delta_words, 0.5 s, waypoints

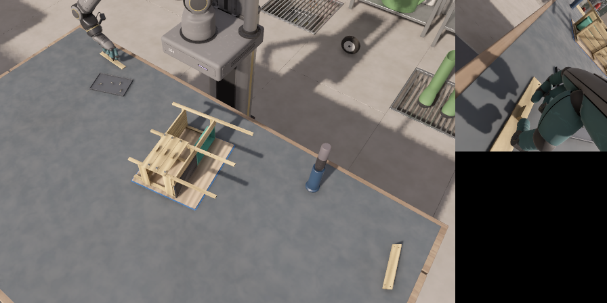R -478 1124 1313, -1 100 0, 75 1 -66, 16, tips 14 19 91, 14 60 91, 5 37 62. Base. Camera 1138, 1 81 59, 100 -1 0

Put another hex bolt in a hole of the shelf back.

R left 1 up 23 close 1t500500500i500500500m500500500 B500500500
